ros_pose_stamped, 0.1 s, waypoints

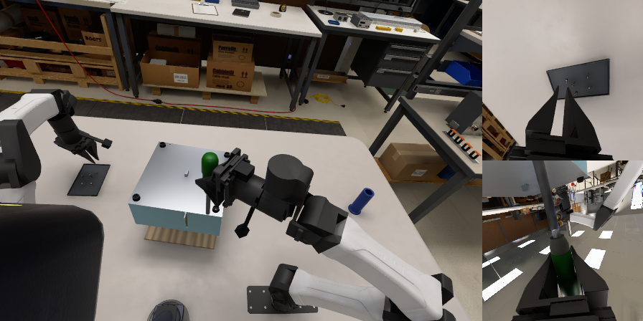R 214 -67 1088, 56 82 -8, -83 56 -2, 29. L 479 330 846, 14 -3 -99, -90 41 -14, 14. Camera -126 -86 1497, 70 -11 -71, -4 -99 12
right_pose: {position: {x: 0.2145, y: -0.0669, z: 1.0875}, orientation: {x: -0.351, y: 0.646, z: 0.311, w: 0.602}}
right_gripper: {position: 0.0292}
left_pose: {position: {x: 0.4795, y: 0.3299, z: 0.8455}, orientation: {x: -0.542, y: 0.838, z: -0.049, w: 0.051}}
left_gripper: {position: 0.0144}

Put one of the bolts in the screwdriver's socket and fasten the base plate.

right_pose: {position: {x: 0.2138, y: -0.0683, z: 1.0908}, orientation: {x: -0.347, y: 0.645, z: 0.311, w: 0.606}}
right_gripper: {position: 0.0192}
left_pose: {position: {x: 0.4838, y: 0.3514, z: 0.8106}, orientation: {x: -0.602, y: 0.798, z: -0.012, w: 0.008}}
